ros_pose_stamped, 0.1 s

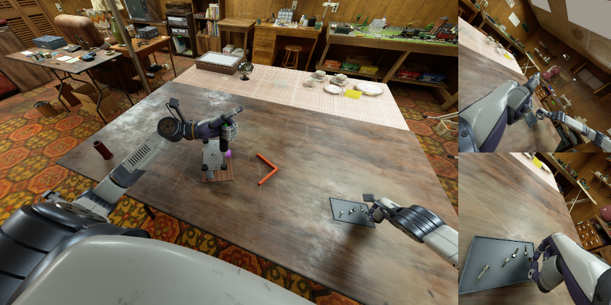R 522 -393 28, 0 0 -100, 94 -35 0, 0, tips 18 40 106, 19 55 107, 7 45 64, -10 43 57, -22 42 52. L 459 127 320, -26 -96 -5, -96 26 -3, 0, tips 65 -95 79, 22 -35 63, 5 -32 65, -11 -31 64, -28 -42 73. Base. Head 22 49. Camera 121 29 650, 60 24 -76, 37 -93 0
right_pose: {position: {x: 0.5223, y: -0.3929, z: 0.0277}, orientation: {x: -0.821, y: -0.571, z: 0.000, w: 0.002}}
right_gripper: {position: 0.0000}
right_thumb: {thumb_x: 0.0177, thumb_y: 0.0396, thumb_z: 0.1060}
right_index: {index_x: 0.0190, index_y: 0.0552, index_z: 0.1074}
right_middle: {middle_x: 0.0066, middle_y: 0.0449, middle_z: 0.0636}
right_ring: {ring_x: -0.0105, ring_y: 0.0431, ring_z: 0.0568}
right_little: {little_x: -0.0222, little_y: 0.0417, little_z: 0.0518}
left_pose: {position: {x: 0.4589, y: 0.1274, z: 0.3201}, orientation: {x: 0.432, y: -0.584, z: 0.426, w: 0.540}}
left_gripper: {position: 0.0000}
left_thumb: {thumb_x: 0.0654, thumb_y: -0.0952, thumb_z: 0.0794}
left_index: {index_x: 0.0223, index_y: -0.0352, index_z: 0.0626}
left_middle: {middle_x: 0.0051, middle_y: -0.0322, middle_z: 0.0648}
left_ring: {ring_x: -0.0110, ring_y: -0.0310, ring_z: 0.0643}
left_little: {little_x: -0.0284, little_y: -0.0417, little_z: 0.0733}
base: {forward: 0.0000, left: 0.0000, turn_left: 0.000}
head: {pan: 0.384, tilt: 0.862}

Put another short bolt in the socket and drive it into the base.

right_pose: {position: {x: 0.5232, y: -0.3925, z: 0.0273}, orientation: {x: -0.821, y: -0.571, z: 0.001, w: 0.003}}
right_gripper: {position: 0.0004}
right_thumb: {thumb_x: 0.0205, thumb_y: 0.0564, thumb_z: 0.0948}
right_index: {index_x: 0.0222, index_y: 0.0397, index_z: 0.0964}
right_middle: {middle_x: 0.0066, middle_y: 0.0444, middle_z: 0.0630}
right_ring: {ring_x: -0.0104, ring_y: 0.0431, ring_z: 0.0558}
right_little: {little_x: -0.0212, little_y: 0.0417, little_z: 0.0507}
left_pose: {position: {x: 0.4600, y: 0.1275, z: 0.3167}, orientation: {x: 0.430, y: -0.580, z: 0.428, w: 0.544}}
left_thumb: {thumb_x: 0.0641, thumb_y: -0.0960, thumb_z: 0.0796}
left_index: {index_x: 0.0220, index_y: -0.0387, index_z: 0.0591}
left_middle: {middle_x: 0.0049, middle_y: -0.0364, middle_z: 0.0580}
left_ring: {ring_x: -0.0118, ring_y: -0.0343, ring_z: 0.0595}
left_little: {little_x: -0.0285, little_y: -0.0415, little_z: 0.0718}
head: {pan: 0.382, tilt: 0.862}
